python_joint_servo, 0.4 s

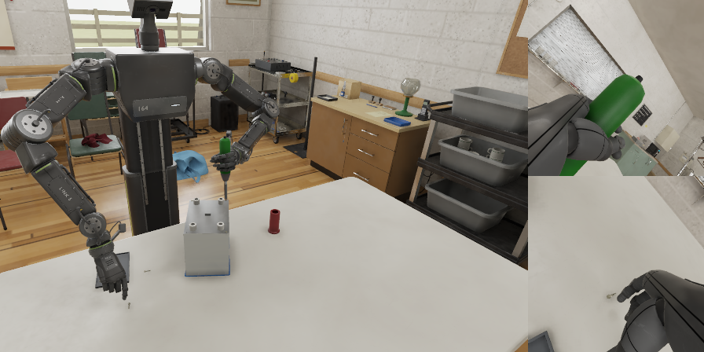R joints 72 44 -129 79 37 -19 73, 498 -281 41, -17 -4 -98, 96 21 -17, 48, tips 13 -2 104, 12 80 104, 6 37 63, -8 34 55, -18 33 50. L joints 9 58 -56 122 61 29 60, 391 77 338, 12 -99 10, -96 -14 -24, 0, tips 13 -45 102, 17 -64 105, 4 -38 104, -10 -50 102, -24 -50 91. Torso joints 857. Base. Camera 1340 -369 791, -74 51 -44, 54 84 5
right.servo_j([1.257, 0.762, -2.259, 1.378, 0.644, -0.332, 1.273])
right.gripper.move(0.048)
right.move_thumb(0.013, -0.002, 0.104)
right.move_index(0.012, 0.080, 0.104)
right.move_middle(0.006, 0.037, 0.063)
right.move_ring(-0.008, 0.034, 0.055)
right.move_little(-0.018, 0.033, 0.050)
left.servo_j([0.153, 1.021, -0.972, 2.124, 1.058, 0.513, 1.045])
left.gripper.move(0.000)
left.move_thumb(0.013, -0.045, 0.102)
left.move_index(0.017, -0.064, 0.105)
left.move_middle(0.004, -0.038, 0.104)
left.move_ring(-0.010, -0.050, 0.102)
left.move_little(-0.024, -0.050, 0.091)
torso.move(0.857)
base.move(0.000, 0.000, 0.000)

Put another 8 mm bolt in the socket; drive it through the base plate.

right.servo_j([1.256, 0.764, -2.257, 1.380, 0.641, -0.333, 1.275])
right.move_thumb(0.013, -0.001, 0.103)
right.move_index(0.012, 0.080, 0.105)
left.servo_j([0.156, 1.021, -0.966, 2.128, 1.065, 0.508, 1.045])
left.move_thumb(0.013, -0.071, 0.087)
left.move_index(0.017, -0.057, 0.105)
left.move_middle(0.004, -0.028, 0.099)
left.move_little(-0.023, -0.049, 0.091)
